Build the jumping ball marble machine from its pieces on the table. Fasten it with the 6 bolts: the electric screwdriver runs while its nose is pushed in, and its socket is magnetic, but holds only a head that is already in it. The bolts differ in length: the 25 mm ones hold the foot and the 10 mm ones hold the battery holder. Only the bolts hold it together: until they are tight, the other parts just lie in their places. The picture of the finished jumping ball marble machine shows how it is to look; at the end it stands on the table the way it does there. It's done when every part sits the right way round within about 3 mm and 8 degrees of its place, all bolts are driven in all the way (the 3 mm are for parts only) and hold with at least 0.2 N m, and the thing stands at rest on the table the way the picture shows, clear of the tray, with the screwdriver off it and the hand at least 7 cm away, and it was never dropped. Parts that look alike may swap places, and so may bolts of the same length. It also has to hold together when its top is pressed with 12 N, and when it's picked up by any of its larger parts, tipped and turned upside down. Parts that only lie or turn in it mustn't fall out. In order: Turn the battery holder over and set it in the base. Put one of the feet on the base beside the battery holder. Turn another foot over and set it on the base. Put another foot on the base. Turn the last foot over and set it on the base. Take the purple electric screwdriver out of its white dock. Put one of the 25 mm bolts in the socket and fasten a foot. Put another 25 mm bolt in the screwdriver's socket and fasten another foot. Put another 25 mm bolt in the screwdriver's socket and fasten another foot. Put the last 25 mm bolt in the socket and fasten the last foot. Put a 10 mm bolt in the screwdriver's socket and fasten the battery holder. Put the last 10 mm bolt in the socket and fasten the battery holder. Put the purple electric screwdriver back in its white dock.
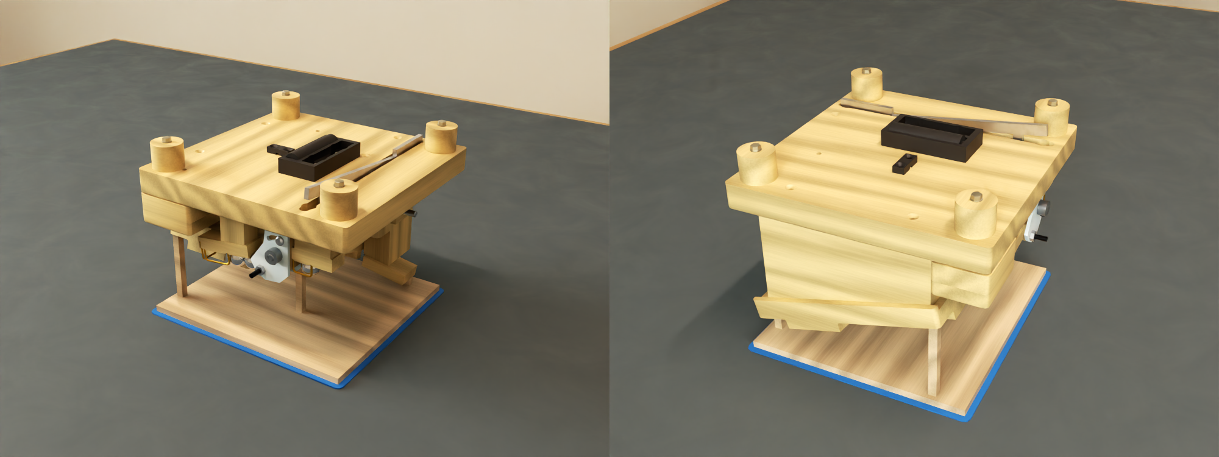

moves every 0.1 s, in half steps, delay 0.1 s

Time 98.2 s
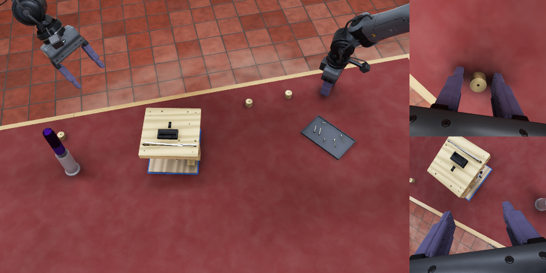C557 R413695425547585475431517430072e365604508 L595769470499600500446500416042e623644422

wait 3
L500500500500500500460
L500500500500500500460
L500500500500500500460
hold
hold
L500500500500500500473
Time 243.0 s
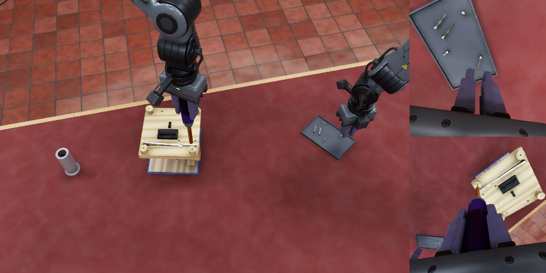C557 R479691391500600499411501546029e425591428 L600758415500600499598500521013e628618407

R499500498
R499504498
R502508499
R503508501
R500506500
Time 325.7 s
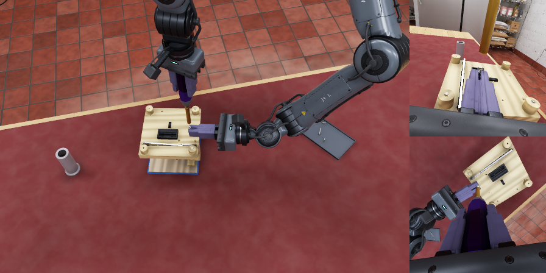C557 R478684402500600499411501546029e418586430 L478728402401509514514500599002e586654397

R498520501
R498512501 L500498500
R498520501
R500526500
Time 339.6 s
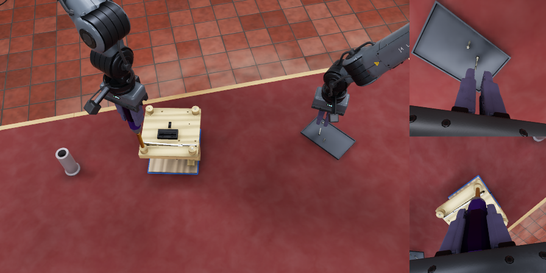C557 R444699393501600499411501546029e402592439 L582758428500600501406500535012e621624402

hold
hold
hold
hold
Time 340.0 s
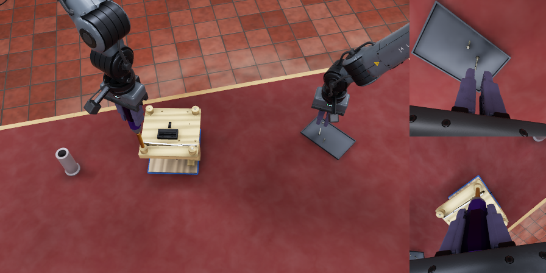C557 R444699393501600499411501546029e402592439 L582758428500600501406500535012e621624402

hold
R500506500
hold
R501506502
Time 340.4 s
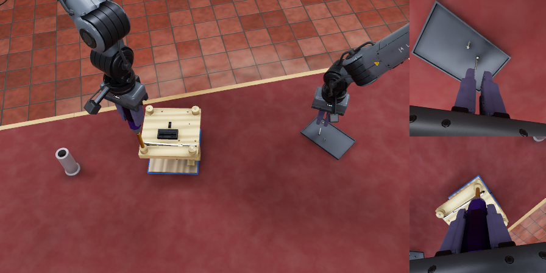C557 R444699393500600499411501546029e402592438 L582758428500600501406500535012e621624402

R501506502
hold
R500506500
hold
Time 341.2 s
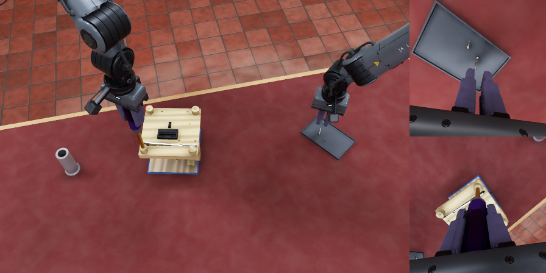C557 R444699393500600499411501546029e402592438 L582758428500600501406500535012e621624402

R500506500
hold
hold
hold
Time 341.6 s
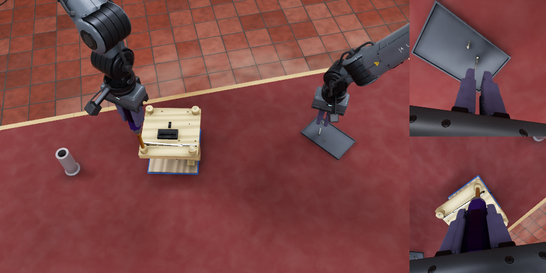C557 R444699393500600499411501546029e402592438 L582758428500600501406500535012e621624402

R500506500
hold
R500508500
hold
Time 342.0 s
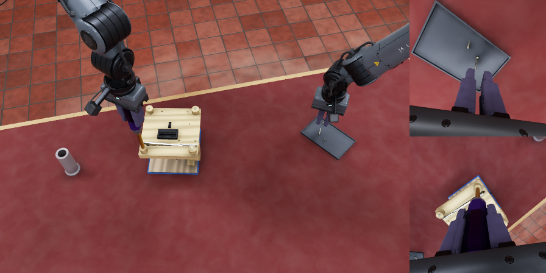C557 R444699393500600499411501546029e402592438 L582758428500600501406500535012e621624402

hold
hold
hold
hold
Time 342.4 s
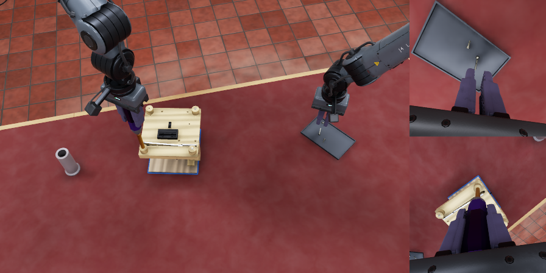C557 R444700393500600499411501546029e402592438 L582758428500600501406500535012e621624402

hold
R501506502
R499508503
hold
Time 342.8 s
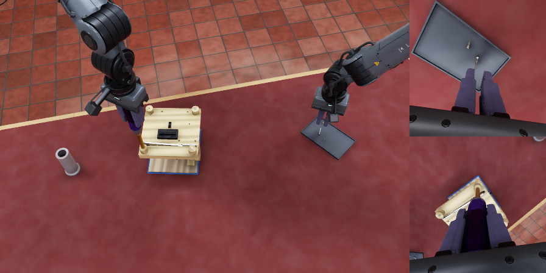C557 R445700393500600499411501546029e402593438 L582758428500600501406500535012e621624402

hold
hold
hold
hold
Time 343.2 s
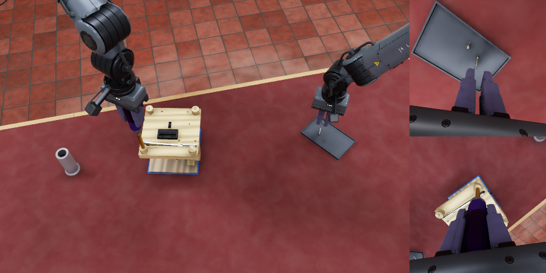C557 R445700393500600499410501545029e402593438 L582758428500600501406500535012e621624402

R498508501
hold
R500508500
hold
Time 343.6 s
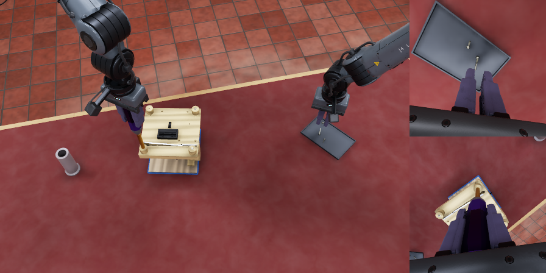C557 R444700393500600499411501546029e402593438 L582758428500600501406500535012e621624402

hold
R498508501
hold
hold
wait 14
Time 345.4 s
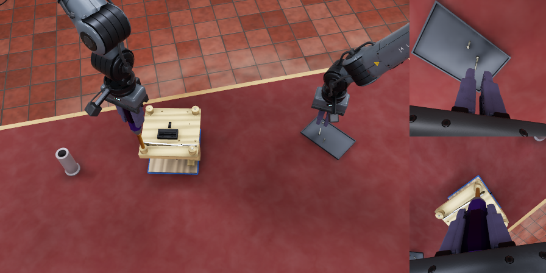C557 R444700393501600499411501546029e402593438 L582758428500600501406500535012e621624402

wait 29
R498504501 L500502500
R499498503 L502510499
R503490503 L502522499
R509478503 L502532499
R521464506 L500536500
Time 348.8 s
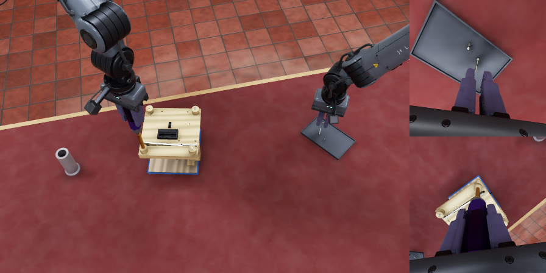C557 R445698394500600498411501546029e402591439 L582762428500600501406500535012e619628402

R539456508 L502534499e479524492
R555458514 L502528499
R569460518 L501516497
R576462519 L503508501
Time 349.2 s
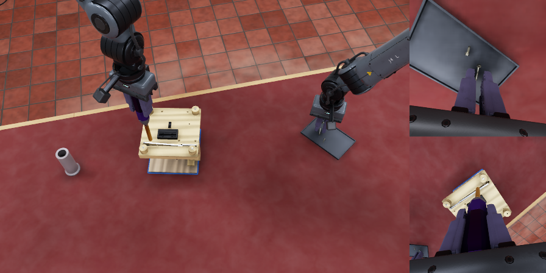C557 R454690396500600499411501546029e406587436 L582768427500600501406500535012e615632401

R580462520
R576462519e544478479
R566466516
R552474512
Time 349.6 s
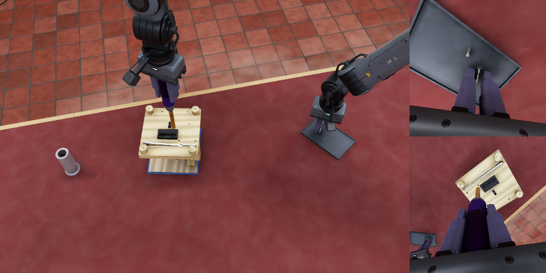C557 R471681400500600499411501546029e415583432 L582768428500600501406499535012e615632401

R537484509
R520490504
R509494501
hold
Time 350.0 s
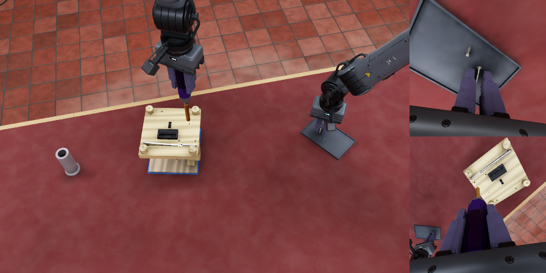C557 R479678402500600499411501546029e418582431 L582768428500600501406500535012e615632401

hold
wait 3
L502494499
L501486497
L499476496
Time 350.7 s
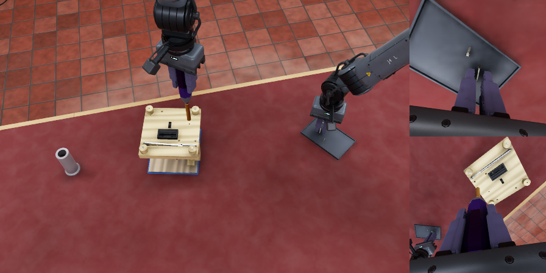C557 R478678402500600499411501546029e418582431 L583767427500600501406500535012e616631401

L497470497
L501468497
L502472499
L500480500
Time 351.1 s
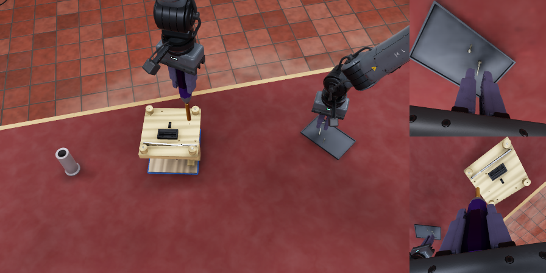C557 R479678402500600499411501546029e418582431 L583759427500600501406500535012e619626401

L498490501
hold
L500500500
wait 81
L500506500
L501514502
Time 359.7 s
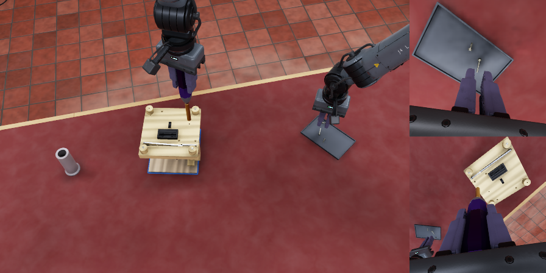C557 R478678402500600499411501546029e418582431 L583759427500600501406500535012e620625402

L499524503500498500500
L499530503
L498532501
L500532500500498500500
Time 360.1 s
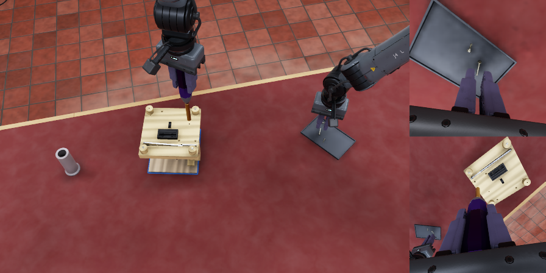C557 R478678402500600499411501546029e418582431 L582764428500600501406500534012e617630401

L497522499
L497512499
L499506498
hold
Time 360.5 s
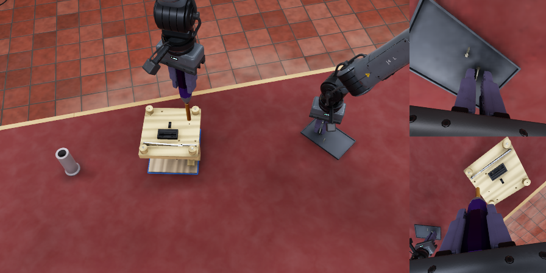C557 R478678402500600499411501546029e418582431 L582769427500600501406499533012e615633401

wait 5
L502500499500500500494
hold
hold
hold
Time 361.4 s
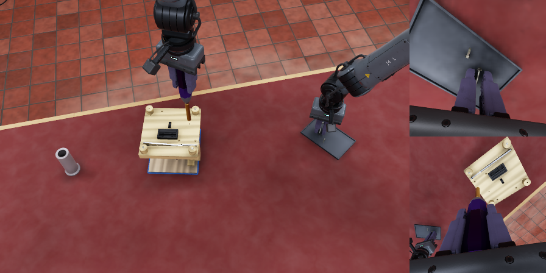C557 R478678402500600499411501546029e418582431 L582769427500600501406500533012e615633401

hold
hold
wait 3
L500502500
L502502499500500500495
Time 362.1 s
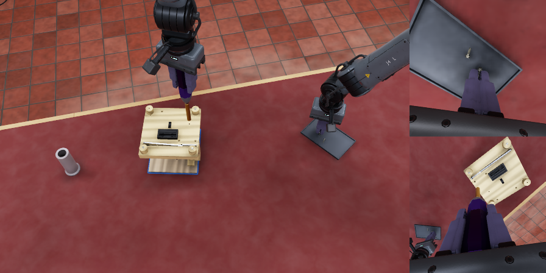C557 R478678402500600499411501546029e418582431 L582769427500600501406500533003e615633401

hold
hold
hold
hold
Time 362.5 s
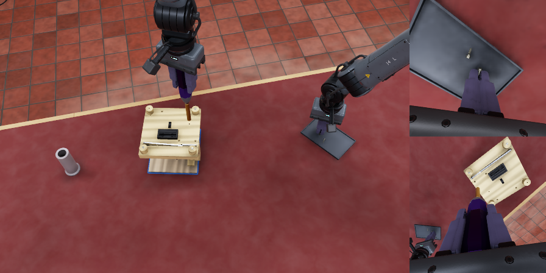C557 R478678402500600499411501546029e418582431 L583769427500600501406500533002e615633401

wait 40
L498496501
L498490501
L493480498501504504500
L481468494501508510500
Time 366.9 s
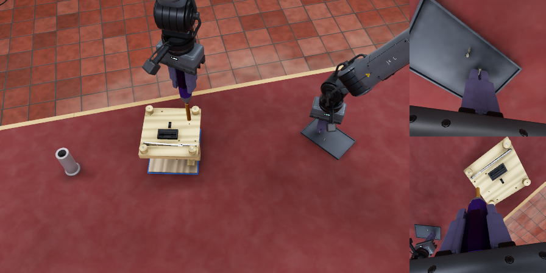C557 R478678402500600499411501546029e418582431 L582767427499600502406498534002e616631401

L461460490502516518500
L440456484501526529500
L424454479499532536500
L411454479497536541500
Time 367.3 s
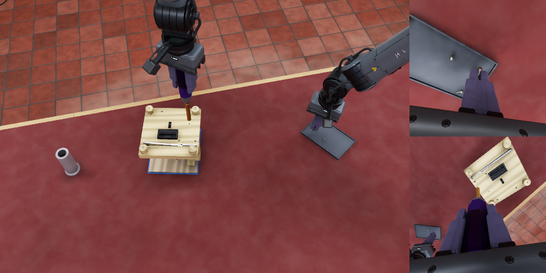C557 R478678402500600499411501546029e418582431 L572759425483599503414484547002e620624401

L402454477494538546500e501484491
L403454473490538547500
L406452470486536547500
L403452473484534547500
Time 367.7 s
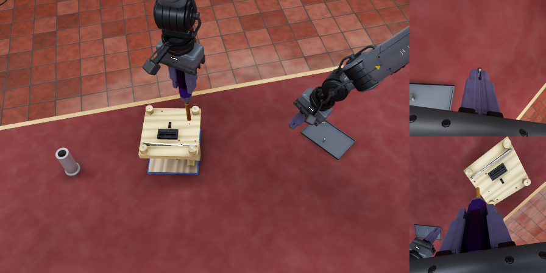C557 R478678402500600499411501546029e418582431 L549747419449586507444461573002e620621400

L401454473482532548500
L401456475480530549500
L406458476478528547500
L408464475474526549500
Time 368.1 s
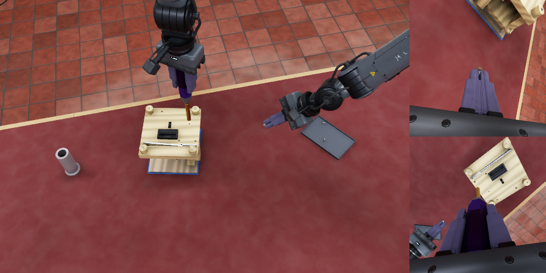C557 R479678402500600499411501546029e418582431 L527737413424564511479459589002e616625397

L407468473472522549500
L407472472472518549500e447554486
L405478472469516548500
L403482473467512547500
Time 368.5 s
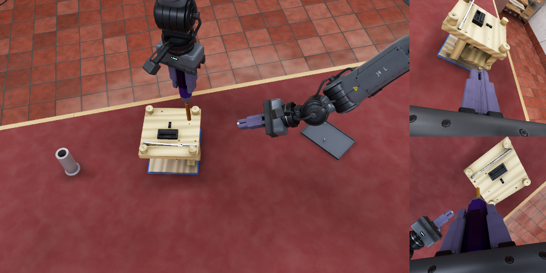C557 R479678402500600499411501546029e418582431 L510732408409538513503474597002e604637394

L404484477472508543500
L410486483478506535500
L421490490484502522500
L433496495491500511500
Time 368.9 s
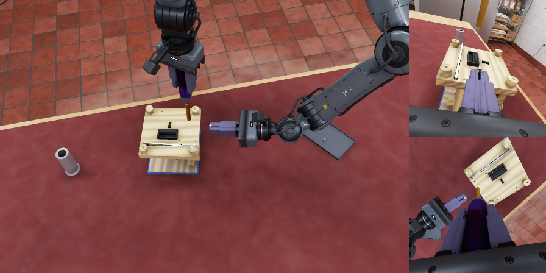C557 R478678402500600499411501546029e418582431 L489728403402512514514497599002e591650396

L451502499496500506500
L468502500
L484500501
hold
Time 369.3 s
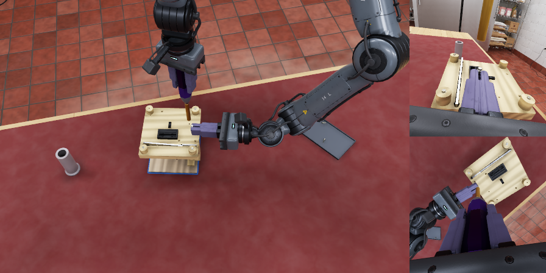C557 R478678402500600499411501546029e418582431 L479728403401509514514500599002e585653397

hold
hold
hold
L499500498
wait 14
R500502500
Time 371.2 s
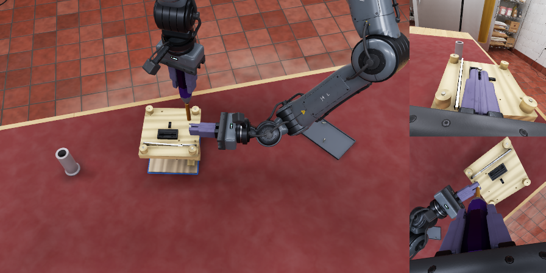C557 R478679402500600499411501546029e418582431 L479728403401509514514500599002e585653397

R499512503
R499522504
R499530509
R498532507
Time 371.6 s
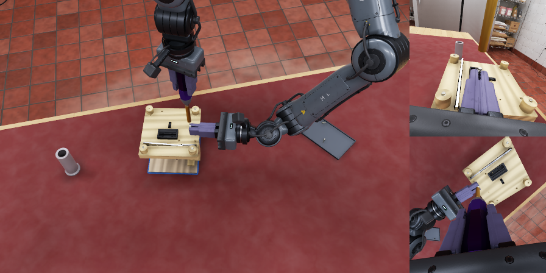C557 R478683403500600499411501546029e418585430 L479728403401509514514500599002e585653397

R499522504
R500514500
R501516496
R499520496
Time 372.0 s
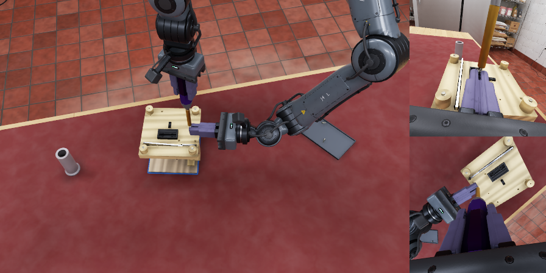C557 R478688403500600499411501546029e418588430 L479729403401510514514500599002e585653397

R500514500
R498506501
R498498501
R498496501
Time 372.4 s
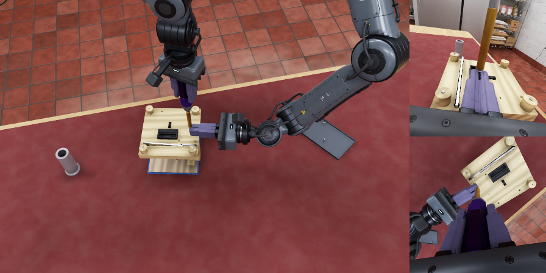C557 R478689403501600499411501546029e418589430 L479729403401510514514500599002e585653397

R501498502
hold
R500500500
hold
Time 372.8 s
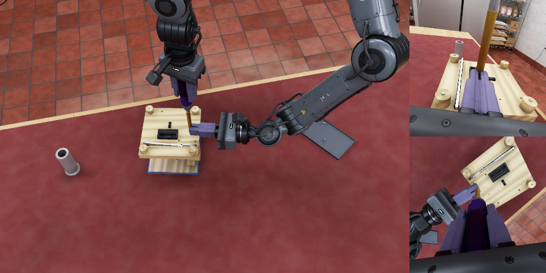C557 R478688403500600499411501546029e418589430 L479729403401509514514500599002e585653397

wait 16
L500498500500500500516
hold
hold
hold
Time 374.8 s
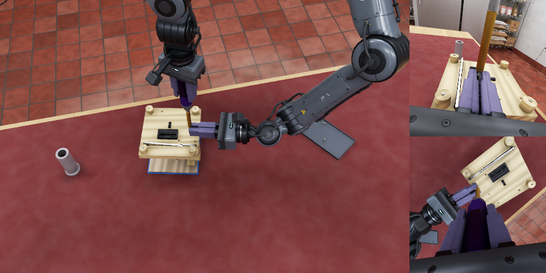C557 R478689403500600499411501546029e418589430 L479728403401509514514500599018e585653397

hold
hold
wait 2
L504500499
L510498499
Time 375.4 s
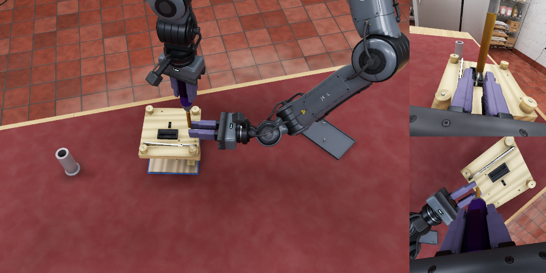C557 R478689403500600499411501546029e418589430 L479728403401509514514500599018e585653397

R497498503 L522496497
R488498508 L537492496501500496500
R474500517 L552490500501500489503
R460500526 L566492504500498481500
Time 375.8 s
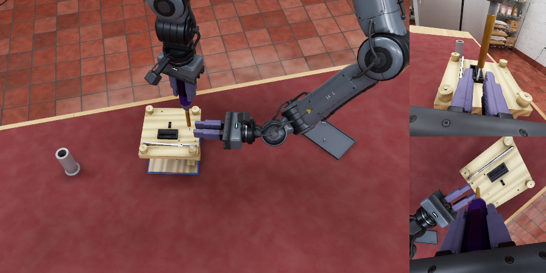C557 R476689404500600499411501546029e415589431 L485727403402512514514500599018e592648395

R445500539 L576500513500498473500
R435500553e436488536 L586512525501500466500
R429504559 L590520532500500462494
R429508559 L593528535499498458500
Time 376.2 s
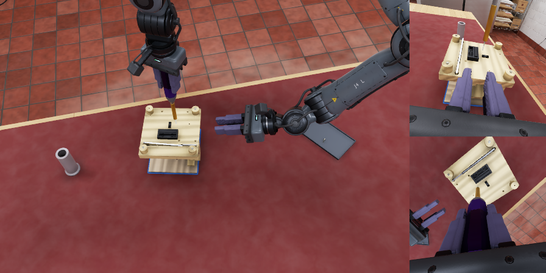C557 R464689414500600498411501546029e401587439 L503728406407533513512496599021e605634393

R434506555 L594534537501498458492
R440502549 L596536536502498460500
R453498536e462490538 L597536534499498458500
R468496525 L599534533499496458500
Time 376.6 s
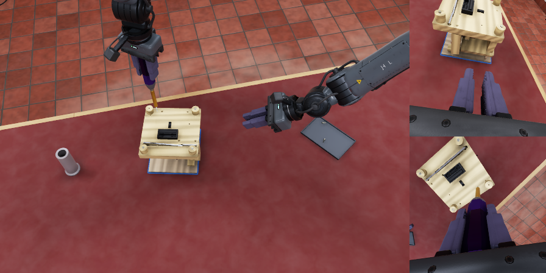C557 R450691426500600498411501546029e389587449 L524735414421561511508493599013e615625396

R482496514 L601534532499496458497e536472526
L604536534499496458500
L603536532499496458500
L603534532499496458500
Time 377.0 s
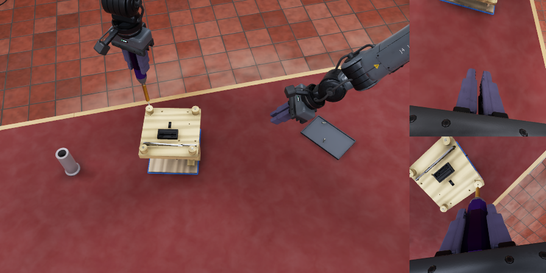C557 R447690428500600499411501546029e388586451 L547743421444583507503493600010e621619401

L602528530497494459500
L604526527497494459500
L605526527497494459503
L602528530497496459503e509506516
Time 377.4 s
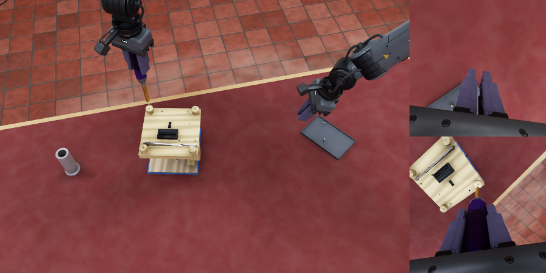C557 R447690428500600499411501546029e388586451 L570749427472596504497495600010e624617403

L590528532496496463503
L574528526496496470503
L549526515498496480495
L528520508498498488500
